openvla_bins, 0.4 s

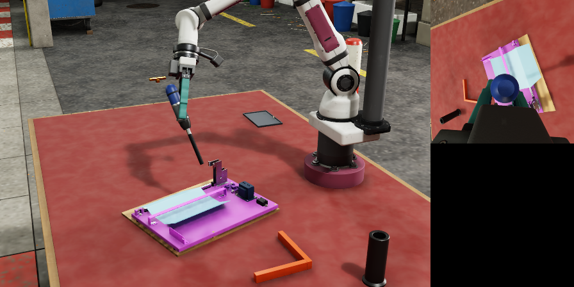R -84 -69 1344, -8 99 -12, -19 11 98, 29. Camera 1456, -2 -92 -38

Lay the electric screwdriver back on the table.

145 110 188 103 220 124 0
